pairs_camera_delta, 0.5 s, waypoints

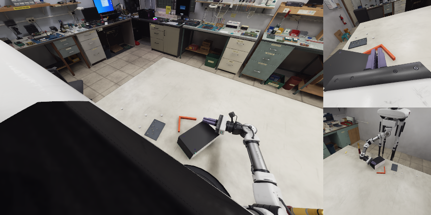R 278 80 705, -83 -22 51, 51 -66 55, 6. Base. Head 35 50. Camera 711, 0 -64 -77

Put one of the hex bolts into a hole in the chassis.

position x=+1 y=+3 z=+3 grip=-6 | head pan=-0.1 tilt=+0.0
